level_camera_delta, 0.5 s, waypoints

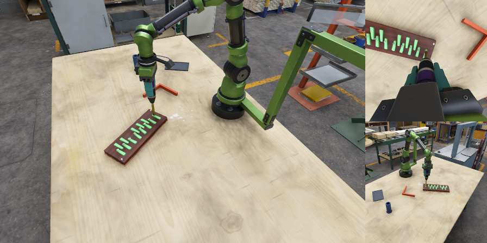R -125 494 656, 0 100 0, 9 0 100, 37. Camera 1430, 1 72 70, 100 -1 0

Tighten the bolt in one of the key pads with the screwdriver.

R500503500500500500490
